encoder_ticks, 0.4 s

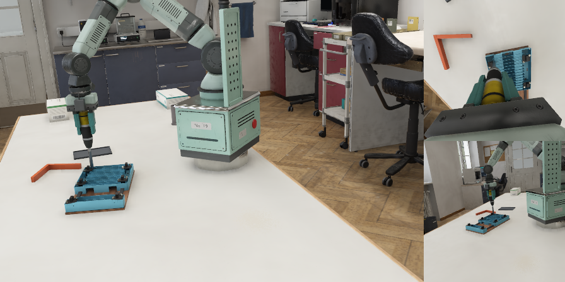R joints -23 42 27 106 -29 39 -55, 346 293 933, 0 -1 -100, -85 -53 0, 34. Camera -783 1411 1347, 48 -83 -30, -87 -48 -6
1782,2526,2351,3257,1714,2489,1426,34

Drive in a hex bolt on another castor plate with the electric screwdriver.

1781,2525,2350,3258,1714,2487,1427,0
